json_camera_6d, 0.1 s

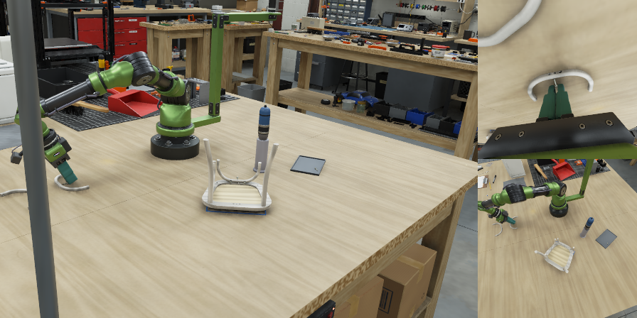R -484 53 1373, 29 76 58, -62 -32 72, 5. Camera 596, 6 -93 -36
{"arm": {"position": [-0.484, 0.053, 1.373], "rotation": [-0.732, 0.570, -0.374, -0.616, -0.319, 0.720], "gripper": 0.005}}

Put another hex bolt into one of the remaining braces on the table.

{"arm": {"position": [-0.486, 0.053, 1.373], "rotation": [-0.735, 0.561, -0.381, -0.617, -0.320, 0.719], "gripper": 0.000}}
